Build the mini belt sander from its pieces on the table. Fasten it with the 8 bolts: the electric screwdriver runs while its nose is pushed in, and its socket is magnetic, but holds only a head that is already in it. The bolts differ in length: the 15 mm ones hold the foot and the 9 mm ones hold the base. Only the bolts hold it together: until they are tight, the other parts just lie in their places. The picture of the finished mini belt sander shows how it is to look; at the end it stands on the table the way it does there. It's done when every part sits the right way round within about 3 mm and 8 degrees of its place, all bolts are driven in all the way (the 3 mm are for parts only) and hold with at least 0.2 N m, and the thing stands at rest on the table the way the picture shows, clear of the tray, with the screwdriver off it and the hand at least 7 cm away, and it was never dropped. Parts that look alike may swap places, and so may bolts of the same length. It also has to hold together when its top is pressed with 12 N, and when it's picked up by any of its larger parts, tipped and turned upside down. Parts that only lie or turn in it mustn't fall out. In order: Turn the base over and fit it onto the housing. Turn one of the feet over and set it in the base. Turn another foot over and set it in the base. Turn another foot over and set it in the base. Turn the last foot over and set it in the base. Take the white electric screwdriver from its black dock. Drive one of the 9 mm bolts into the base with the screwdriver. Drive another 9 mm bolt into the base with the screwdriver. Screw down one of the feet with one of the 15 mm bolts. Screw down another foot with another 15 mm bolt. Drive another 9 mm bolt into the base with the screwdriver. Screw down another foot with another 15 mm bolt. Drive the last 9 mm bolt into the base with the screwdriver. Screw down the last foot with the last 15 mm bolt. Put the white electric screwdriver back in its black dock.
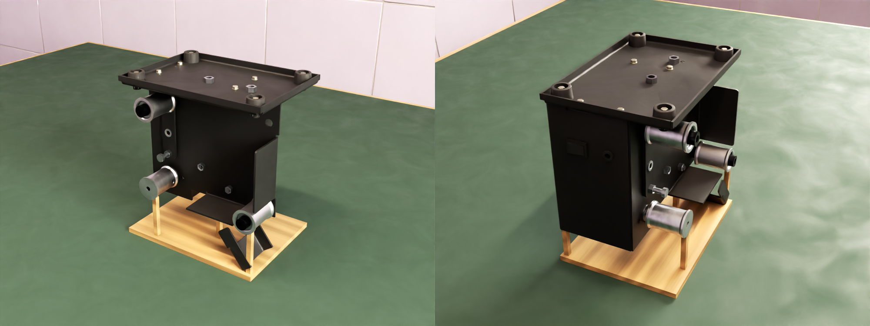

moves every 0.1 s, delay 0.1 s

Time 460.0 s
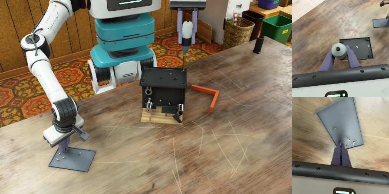C538 R426698423475594522434500425002e407617471 L543619481498582442400500504037e606583559

L500500502
L499500502
L498500501
L499500499
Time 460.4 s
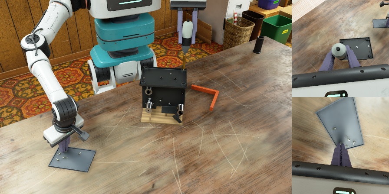C538 R426698423475594522434500425002e407617471 L543619481498581442400500503037e606583559

L500501499
hold
hold
hold
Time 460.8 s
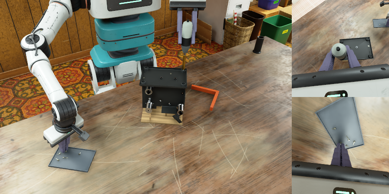C538 R426698423475594522434500425002e407617471 L543619481498581442400500503037e606583559

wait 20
L500501500
hold
hold
hold
hold
hold
hold
hold
hold
hold
hold
hold
hold
hold
hold
hold
hold
hold
hold
hold
R500498500 L500503500
R500496500 L500504500
R502493501500499499500 L500505500
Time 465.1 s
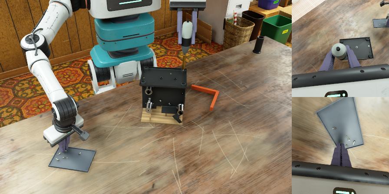C538 R426697423475594522434500425002e406616470 L543620481498581442400500503037e606583559

R504491502499499498500 L501506500
R508488503498498496500
R511486505498497493500 L500505500
R515486508498495490500
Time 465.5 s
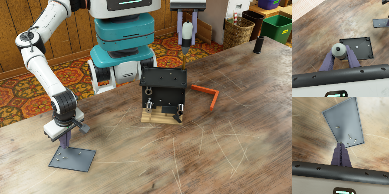C538 R430692424481596519437502423002e400614472 L543620481498581442400500503037e606584559

R518487510497494488500
R519488511497494487500
R519488511497494487500
R520487511497494487500
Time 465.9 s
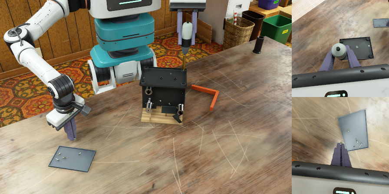C538 R438687429498599512445509417002e389612476 L543620481498581442400500503037e606584559

R521488511496494487500
R521488512496493487500
R520487512497493487500
R520486512497494487500e483494510
